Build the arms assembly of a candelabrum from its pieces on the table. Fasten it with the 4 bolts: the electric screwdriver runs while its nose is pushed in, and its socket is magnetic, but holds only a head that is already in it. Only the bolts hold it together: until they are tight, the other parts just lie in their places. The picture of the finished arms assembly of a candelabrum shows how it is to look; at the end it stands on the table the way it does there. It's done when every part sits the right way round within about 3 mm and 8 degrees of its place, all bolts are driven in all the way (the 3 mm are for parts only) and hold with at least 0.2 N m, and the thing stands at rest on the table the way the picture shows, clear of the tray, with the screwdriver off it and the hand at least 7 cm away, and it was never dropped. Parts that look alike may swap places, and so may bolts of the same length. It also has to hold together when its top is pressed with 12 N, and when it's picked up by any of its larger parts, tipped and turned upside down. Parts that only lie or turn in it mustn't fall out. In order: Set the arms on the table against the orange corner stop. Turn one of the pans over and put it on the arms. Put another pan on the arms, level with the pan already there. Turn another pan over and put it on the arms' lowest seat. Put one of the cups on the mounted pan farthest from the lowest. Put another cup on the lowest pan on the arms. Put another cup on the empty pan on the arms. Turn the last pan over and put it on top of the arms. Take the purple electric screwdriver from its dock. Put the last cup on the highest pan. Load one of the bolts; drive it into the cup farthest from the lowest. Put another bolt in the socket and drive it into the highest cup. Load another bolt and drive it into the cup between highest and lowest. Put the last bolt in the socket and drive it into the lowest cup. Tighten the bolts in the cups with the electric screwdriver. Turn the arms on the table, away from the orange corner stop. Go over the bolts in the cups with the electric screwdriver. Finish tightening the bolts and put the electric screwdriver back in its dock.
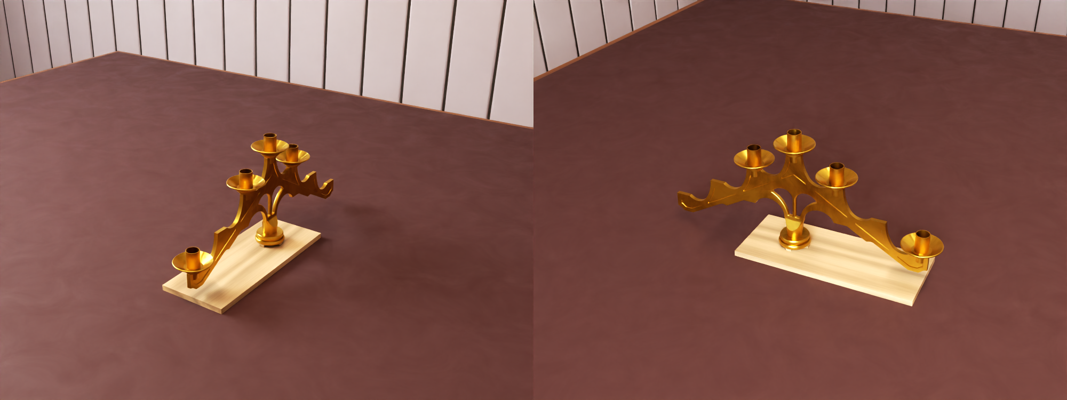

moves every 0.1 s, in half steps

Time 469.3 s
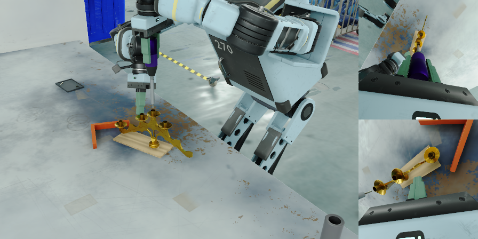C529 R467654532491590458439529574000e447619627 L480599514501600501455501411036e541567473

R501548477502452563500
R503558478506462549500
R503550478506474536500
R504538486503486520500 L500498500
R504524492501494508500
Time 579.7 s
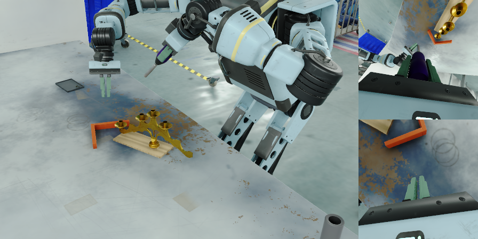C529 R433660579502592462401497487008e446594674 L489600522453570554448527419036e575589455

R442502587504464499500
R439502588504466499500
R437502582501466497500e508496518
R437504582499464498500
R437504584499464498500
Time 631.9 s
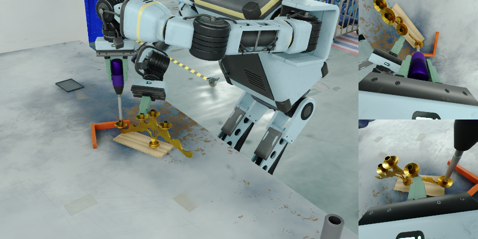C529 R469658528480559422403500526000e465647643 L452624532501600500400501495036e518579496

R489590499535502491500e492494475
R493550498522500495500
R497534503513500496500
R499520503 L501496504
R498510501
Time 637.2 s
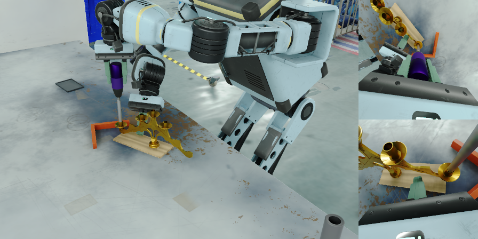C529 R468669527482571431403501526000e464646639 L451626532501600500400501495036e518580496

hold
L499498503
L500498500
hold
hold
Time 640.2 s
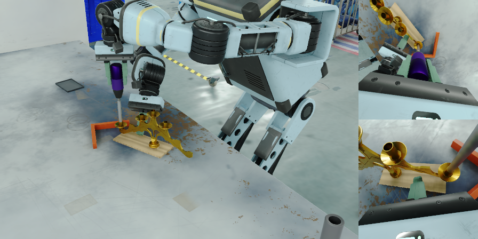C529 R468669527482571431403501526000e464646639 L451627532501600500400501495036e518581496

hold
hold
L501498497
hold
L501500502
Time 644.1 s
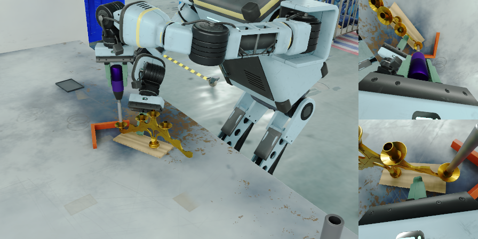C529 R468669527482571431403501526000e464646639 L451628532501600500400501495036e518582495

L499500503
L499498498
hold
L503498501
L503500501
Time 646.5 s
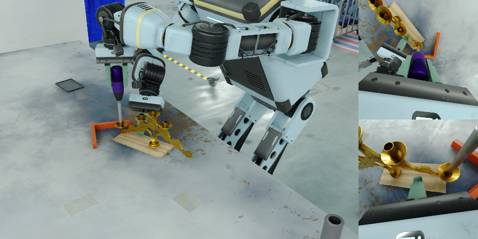C529 R468669527482571431403501526000e464646639 L451629532501600500400501495036e518582495

hold
hold
L500508500
hold
hold
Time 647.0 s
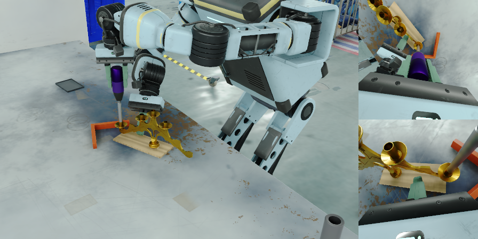C529 R468669527482571431403501526000e464646639 L451629532501600500400501495036e518583495

hold
hold
hold
hold
L500508500
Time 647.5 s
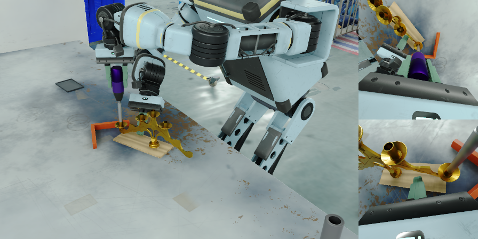C529 R468669527482571431403501526000e464646639 L451629532501600500400501495036e518583495

hold
hold
hold
hold
L500508500
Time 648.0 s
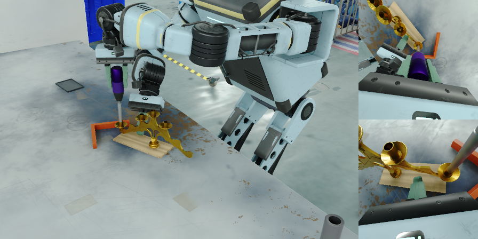C529 R468669527482571431403501526000e464646639 L451629532501600500400501495036e518583495

hold
hold
hold
hold
hold
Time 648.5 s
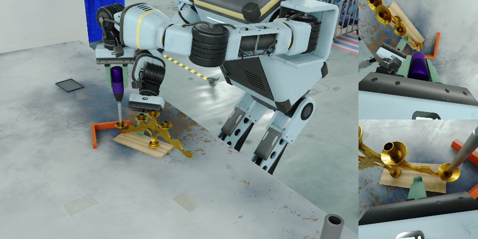C529 R468669527482571431403501526000e464646639 L451630532501600500400501495036e518583495

hold
hold
hold
hold
hold
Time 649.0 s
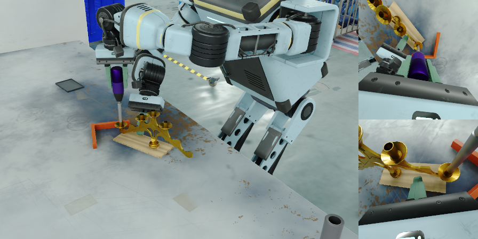C529 R468669527482571431403501526000e464646639 L451630532501600500400501495036e518583495

hold
hold
hold
hold
hold
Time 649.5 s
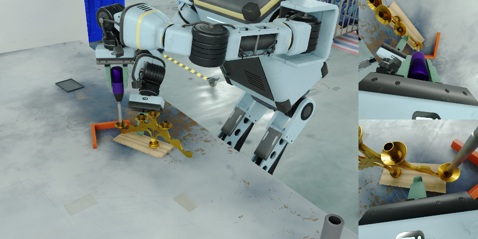C529 R468669527482571431403501526000e464646639 L451630532501600500400501495036e518583495

hold
hold
hold
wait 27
L500506500
hold
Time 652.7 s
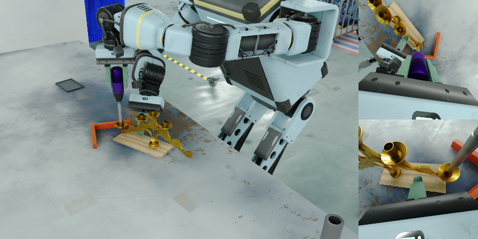C529 R468669527482571431403501526000e464646639 L451630532501600500400501495036e518583495

L500508500
L500508500500502500500
hold
hold
hold
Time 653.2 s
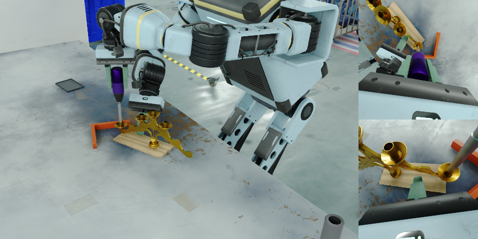C529 R468669527482571431403501526000e464646639 L451630532501600500400501496036e518583495

L499508498502502499500
hold
hold
L500508500500502500500
hold
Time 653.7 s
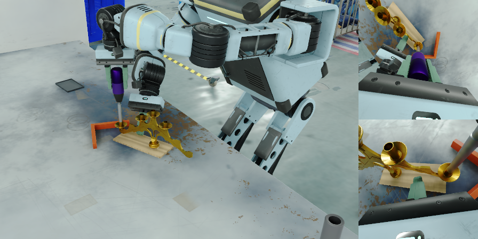C529 R468669527482571431403501526000e464646639 L451630532501600500400501497036e518583495

hold
hold
L500508500500502500500
hold
L500498500500500500500
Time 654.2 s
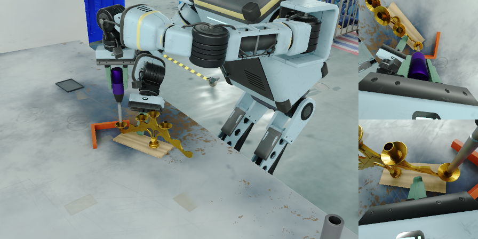C529 R468669527482571431403501526000e464646639 L451630532501600500400501497036e518583495

hold
hold
hold
hold
hold
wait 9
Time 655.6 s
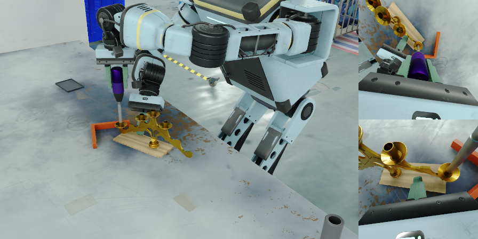C529 R468669527482571431403501526000e464646639 L451630532501600500400501497036e518583495

hold
hold
hold
hold
hold
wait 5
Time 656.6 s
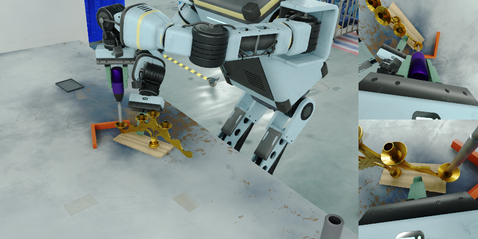C529 R468669527482571431403501526000e464646639 L451630532500600500400500497036e518583495

hold
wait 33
R500502500
R500504500
R500508500
R499510498
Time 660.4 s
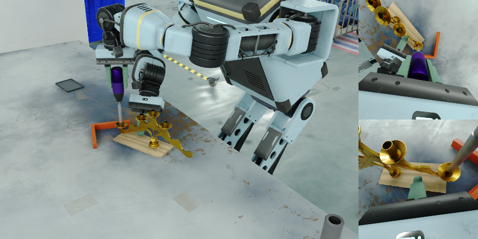C529 R468670527482571431403501526000e464647639 L451630532501600500400501497036e518583495

R499512498
R497512499
R497514499 L497490499
L497474497
L498460501500498500500
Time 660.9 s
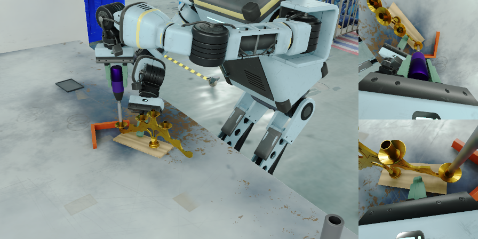C529 R468670526482570430403501526000e465647639 L451629532501600500400501497036e518582496

L500458506498494501500
L501472508
L499488503
hold
L499498498
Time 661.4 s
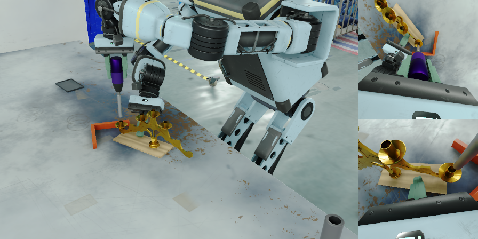C529 R468670526482569430403501526000e465647640 L451622533501600500400501495036e518579497

hold
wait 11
L500498500503500501500
hold
L499500498500500500500
hold
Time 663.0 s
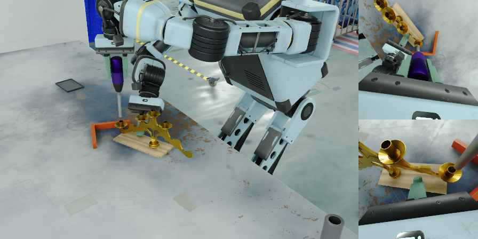C529 R468670526482569430403501526000e465647640 L451622533500600500400500494036e518579496

L498498501
hold
hold
hold
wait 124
R501510502 L499502498
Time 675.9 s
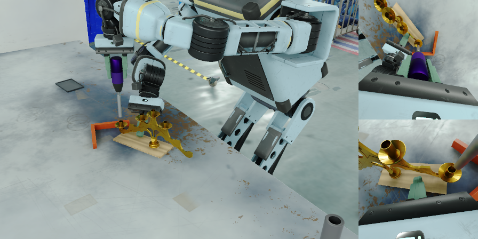C529 R468670526482570430403501526000e465647640 L451622533500600500400500495036e518579496

R499508503 L501506496
R499502503 L501510496
R497496503 L501512496
R498492501 L501510497
R497492499 L502506499
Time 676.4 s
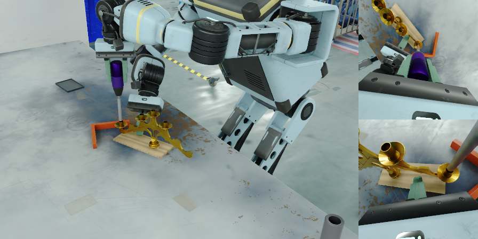C529 R467670527482571431403501526000e464646639 L451625532500600500400500495036e518581495

R500496500
L500500500
hold
hold
Re520520497 Le497528503
hold
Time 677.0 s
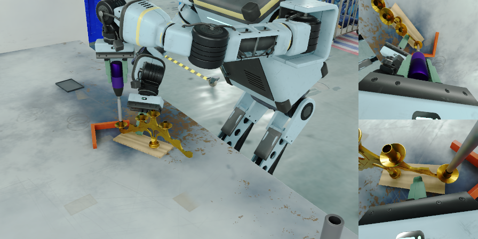C529 R467669527482571431403501526000e466648639 L451625532500600500400500495036e518584495

hold
L500498500
hold
L500500500
L500500500
hold
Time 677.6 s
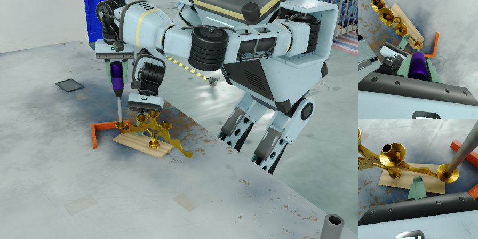C529 R467669527482571431403501526000e467649639 L451626532500600500400500495036e518585496

L499500503
L498500501
L499500498
L502500499
hold
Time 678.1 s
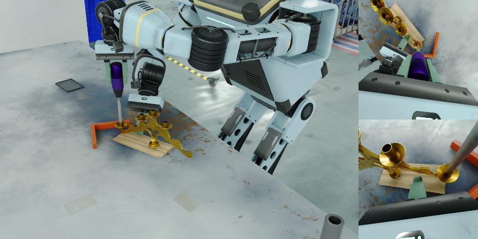C529 R467669527482571431403501526000e467649639 L451626532501600500400501495036e518585496

hold
L498500501
L500500500
hold
L500500500
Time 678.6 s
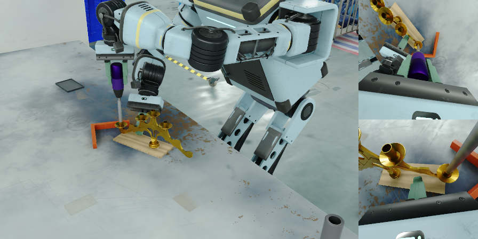C529 R467669527482571431403501526000e467649639 L451626532500600500400500495036e518586496

hold
hold
L500502500
hold
hold
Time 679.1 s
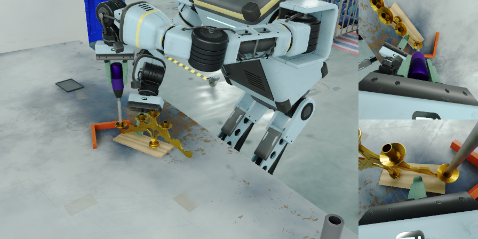C529 R467669527482571431403501526000e467649639 L451626532500600500400500495036e518586496

L500504500
hold
hold
hold
hold
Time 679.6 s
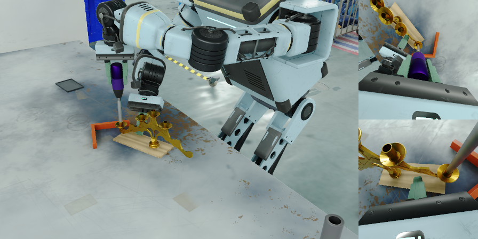C529 R467669527482571431403501526000e467649639 L451627532500600500400500495036e518586496

hold
hold
hold
hold
L500500500
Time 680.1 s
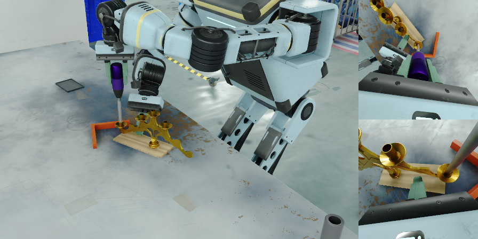C529 R467669527482571431403501526000e467649639 L451627532500600500400500495036e518586496

L501498502
L503498501
hold
L500498500
L498498501
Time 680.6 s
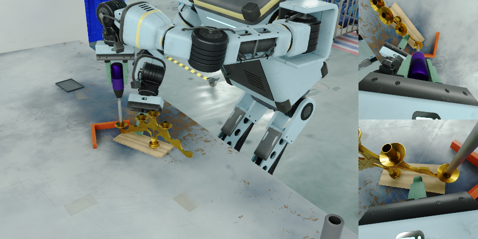C529 R467669527482571431403501526000e467649639 L452627532500600500400500495036e518586496

hold
L502498499
L502498499
L500500500
hold
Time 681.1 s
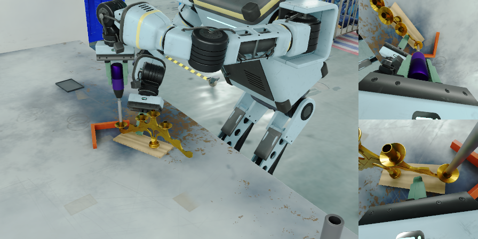C529 R467669527482571431403501526000e467649639 L452627532500600500400500495036e518586496

hold
hold
hold
L500500500
hold
L500500500
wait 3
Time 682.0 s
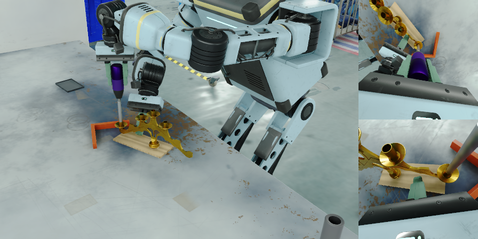C529 R467669527482571431403501526000e467649639 L451627532500600500400500495036e518586496

Le493564517
hold
L500506500
L500502500
L500508500
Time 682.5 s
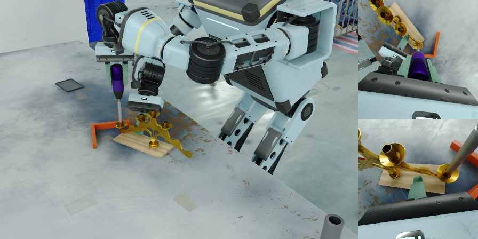C529 R467669527482571431403501526000e466649639 L451628532500600500400500495036e517595498

L500508500
L500506500
L500502500
L500502500
hold
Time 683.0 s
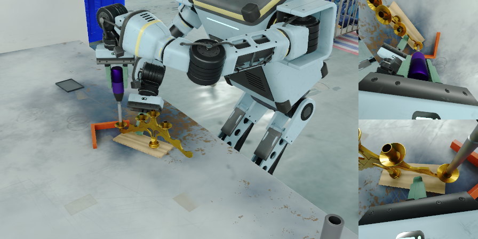C529 R467669527482571431403501526000e466649639 L451630532500600500400500495036e517596498

L500502500
hold
hold
hold
hold
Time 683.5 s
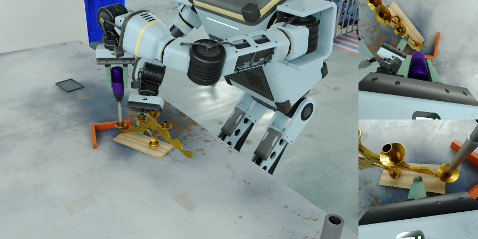C529 R467669527482571431403501526000e466649639 L451630532500600500400500495036e517596498

hold
Le500528513
hold
hold
L500504500
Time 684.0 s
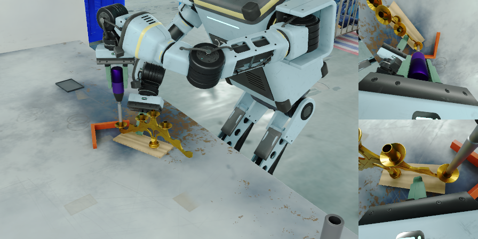C529 R467669527482571431403501526000e467648639 L451630532500600500400500495036e517599499

L500512500
L500518500
hold
hold
hold
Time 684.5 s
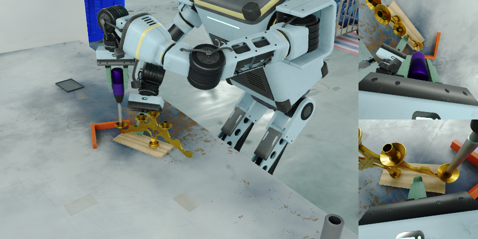C529 R467669527482571431403501526000e467649639 L452631532500600500400500495036e517600499

L500508500
L500500500
L500494500
hold
L500500500
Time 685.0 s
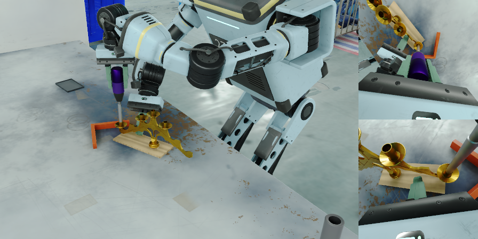C529 R467669527482571431403501526000e467649639 L451630532500600500400500495036e517599499

hold
hold
Le499520509
hold
hold
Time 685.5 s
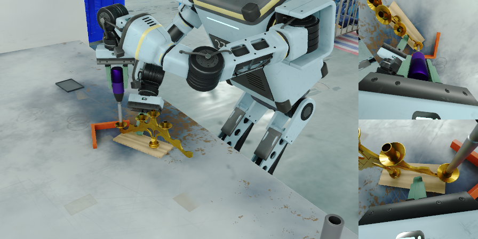C529 R467669527482571432403501526000e467649639 L451630532500600500400500495036e517602501

hold
hold
hold
hold
hold
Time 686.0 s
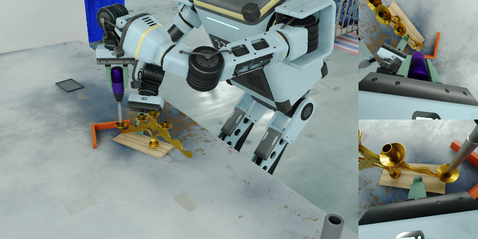C529 R467669527482571431403501526000e466649639 L452630532500600500400500495036e517602501

hold
hold
hold
hold
hold
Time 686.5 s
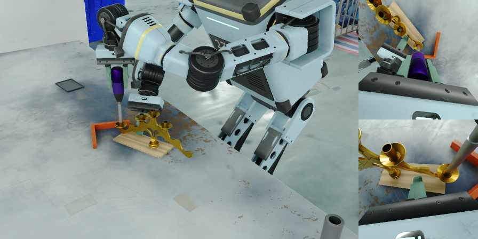C529 R467669527482571431403501526000e466649639 L452630532500600500400500495036e517602501

hold
hold
hold
hold
hold
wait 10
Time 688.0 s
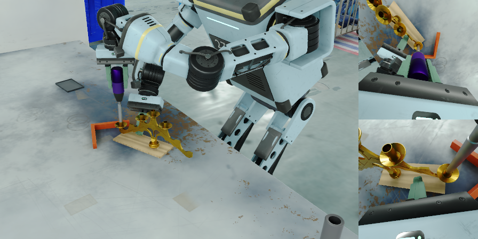C529 R467669527482571431403501526000e466649639 L451630532500600500400500495036e517602501

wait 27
L500502500
L500504500
L500512500
L500516500
L500504500
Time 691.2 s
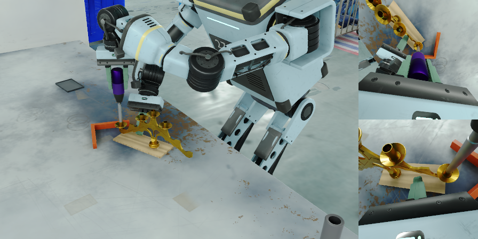C529 R467669527482571431403501526000e467649639 L452631532500600500400500494036e517602500

L500496500
L500498500
hold
hold
hold
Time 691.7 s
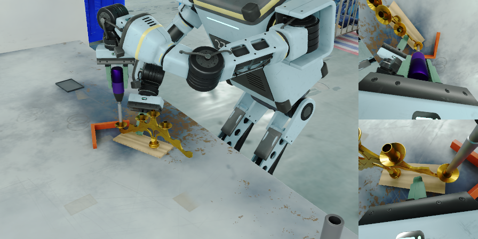C529 R467669527482571431403501526000e467649639 L452630532500600500400500495036e517602501

hold
L498502501
L494502502
L495510504
L497516503
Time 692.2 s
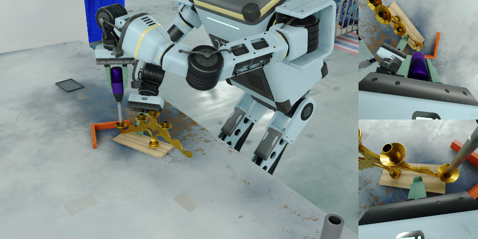C529 R467669527482571431403501526000e466649639 L451630532501600500400501495036e516601501

L498508501
L498496501
L498496501
hold
hold
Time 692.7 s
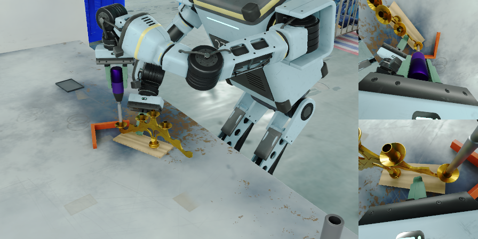C529 R467669527482571431403501526000e467649639 L451630532501600500400501495036e516601501

hold
Le499520511
L497502499
L501500496
L502506493
